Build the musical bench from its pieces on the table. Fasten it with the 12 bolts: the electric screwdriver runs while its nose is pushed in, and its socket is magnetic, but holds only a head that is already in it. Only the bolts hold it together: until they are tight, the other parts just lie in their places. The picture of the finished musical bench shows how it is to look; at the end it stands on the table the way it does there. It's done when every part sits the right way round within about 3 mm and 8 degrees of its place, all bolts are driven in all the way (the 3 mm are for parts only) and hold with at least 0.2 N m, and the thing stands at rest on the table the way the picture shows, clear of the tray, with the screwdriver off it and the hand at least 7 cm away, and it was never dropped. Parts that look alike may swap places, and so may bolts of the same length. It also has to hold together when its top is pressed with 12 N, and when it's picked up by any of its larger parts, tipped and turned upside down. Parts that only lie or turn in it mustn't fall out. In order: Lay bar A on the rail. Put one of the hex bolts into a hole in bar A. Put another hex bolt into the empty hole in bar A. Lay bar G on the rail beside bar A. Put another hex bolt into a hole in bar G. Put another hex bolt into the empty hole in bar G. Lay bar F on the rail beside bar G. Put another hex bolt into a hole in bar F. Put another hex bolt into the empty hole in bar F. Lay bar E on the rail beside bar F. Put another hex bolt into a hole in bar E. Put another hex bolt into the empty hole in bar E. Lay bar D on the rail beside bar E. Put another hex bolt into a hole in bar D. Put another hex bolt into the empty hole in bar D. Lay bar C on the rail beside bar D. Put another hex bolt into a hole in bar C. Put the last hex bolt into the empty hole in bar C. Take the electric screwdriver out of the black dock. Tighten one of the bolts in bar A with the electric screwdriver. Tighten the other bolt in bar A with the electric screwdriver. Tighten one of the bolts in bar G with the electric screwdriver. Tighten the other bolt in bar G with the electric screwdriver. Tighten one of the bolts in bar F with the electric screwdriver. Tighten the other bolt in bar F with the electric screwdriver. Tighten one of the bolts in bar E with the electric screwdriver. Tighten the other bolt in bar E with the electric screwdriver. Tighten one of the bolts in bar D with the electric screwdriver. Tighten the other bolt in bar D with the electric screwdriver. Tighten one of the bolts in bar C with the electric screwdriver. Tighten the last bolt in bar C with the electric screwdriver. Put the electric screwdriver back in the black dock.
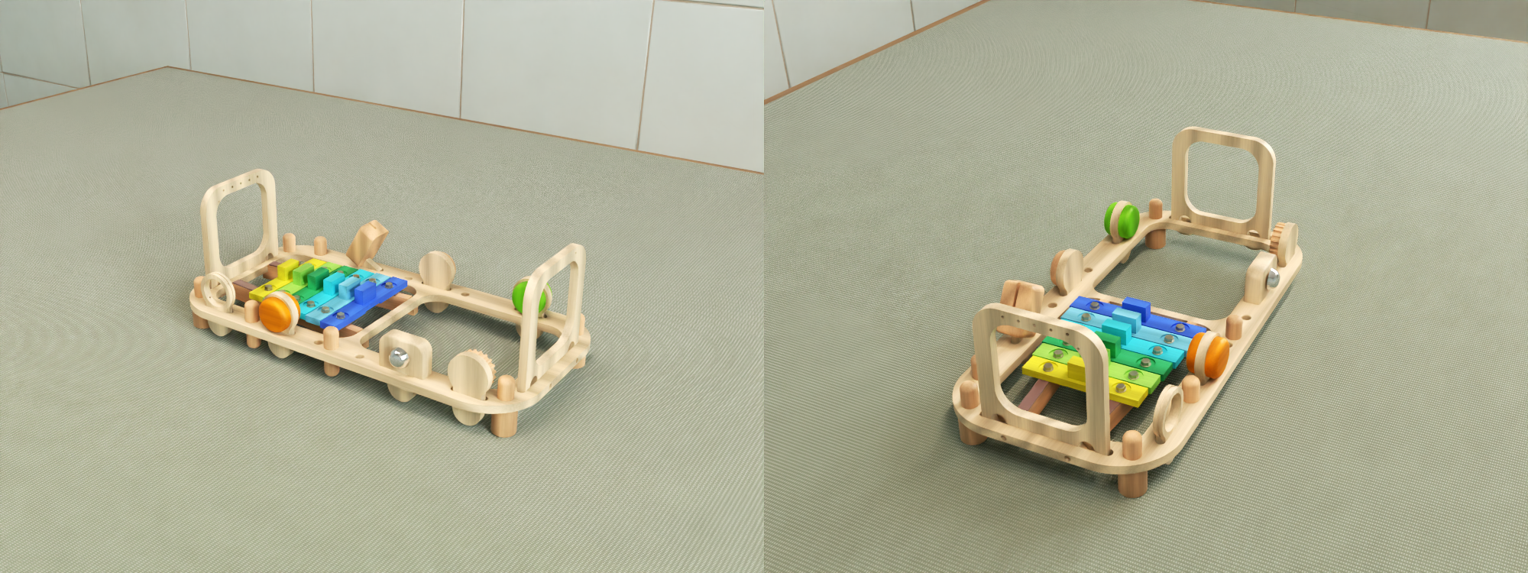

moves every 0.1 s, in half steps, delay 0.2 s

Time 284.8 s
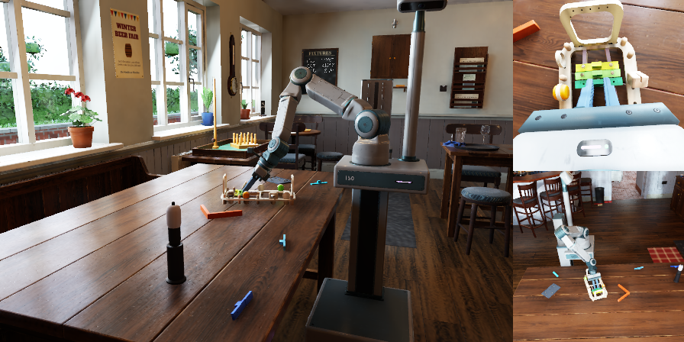C510 R488597652439579504505499600017e552479697

hold
hold
hold
R500502500498500499515
R500502500498500499511
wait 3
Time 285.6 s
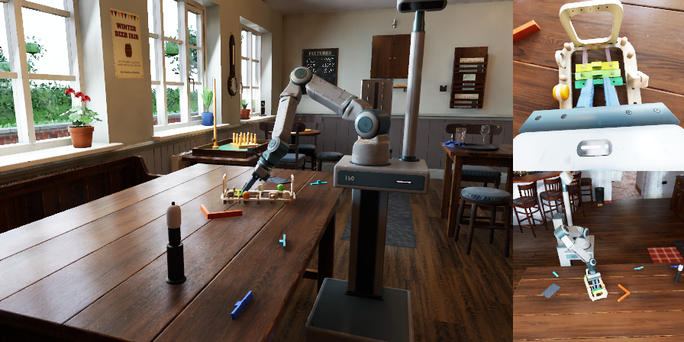C510 R488597652439579503505500600017e552479697

hold
hold
R500490500
R500474500
R509454510501492498500
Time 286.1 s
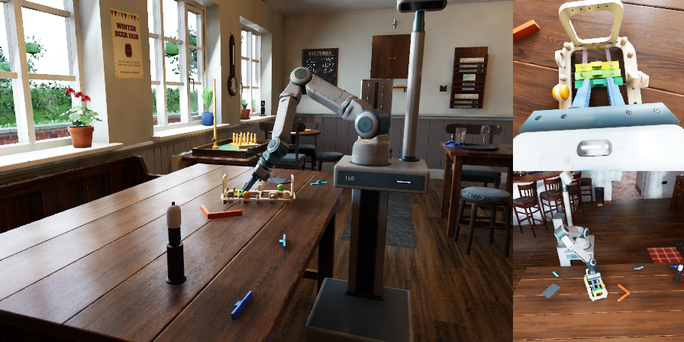C510 R488597652439579503505500600028e552479697

R523438528501478498500
R536440552500466494500
R543456572502458490495
R540472584505452482500
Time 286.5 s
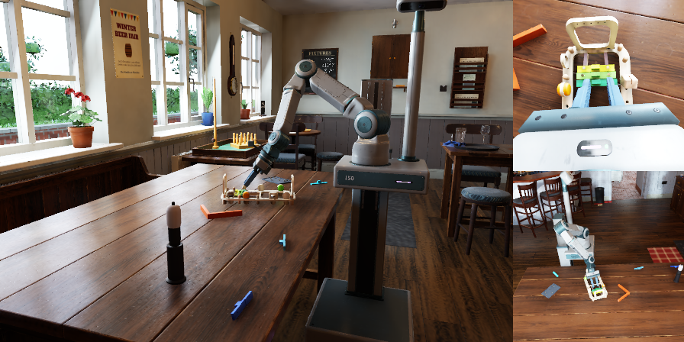C510 R490588655440580499498500600028e560469696

R538484590507448477494
R534488588511446472500
R532488589513446471497
R531488587518446470500e476486456
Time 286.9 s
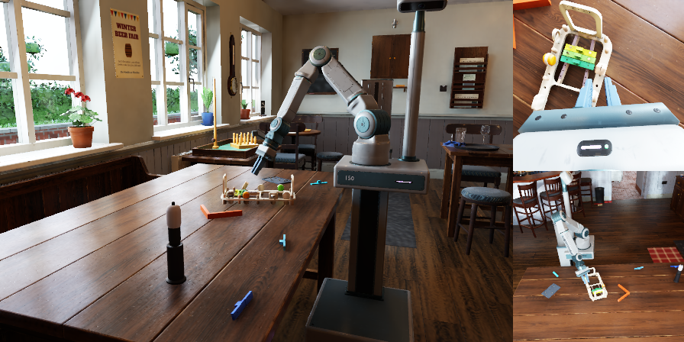C510 R500581674455588481460499592021e573453691

R532494583523448473500
R532496579527448474500
R531496576528446477497
R529496575529446481507e485506490
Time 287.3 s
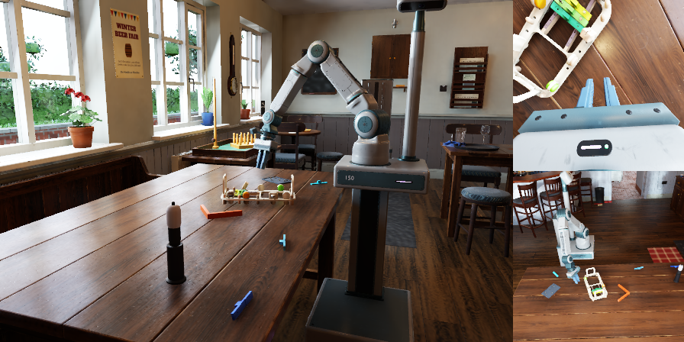C510 R507579692482597482428499569018e569452683

R526498572530446484500
R523502573528444487500
R521504574526442493500
R525504578523442496500
